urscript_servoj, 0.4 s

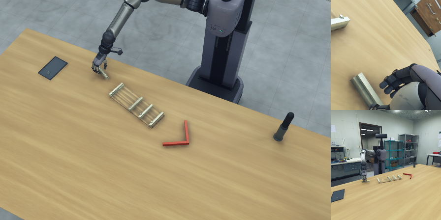R joints 127 62 12 70 -58 -20 7, 536 -511 35, 1 1 -100, 95 -31 1, 29, tips 12 19 104, 17 60 105, 3 60 105, -10 61 102. Torso joints 682. Base. Camera 1461 366 1552, -47 -24 -85, -45 89 -1
servoj([2.2107, 1.0761, 0.2016, 1.2144, -1.0177, -0.3538, 0.1270])
rq_move(163)
set_thumb([0.012, 0.019, 0.104])
set_index([0.017, 0.060, 0.105])
set_middle([0.003, 0.060, 0.105])
set_ring([-0.010, 0.061, 0.102])
set_torso([0.682])
set_base([0.000, 0.000, 0.0000])

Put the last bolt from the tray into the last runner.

servoj([2.2500, 1.0904, 0.2073, 1.2260, -1.0650, -0.3889, 0.1515])
rq_move(162)
set_index([0.017, 0.059, 0.105])
set_ring([-0.010, 0.060, 0.102])
set_base([0.000, 0.000, 0.0001])
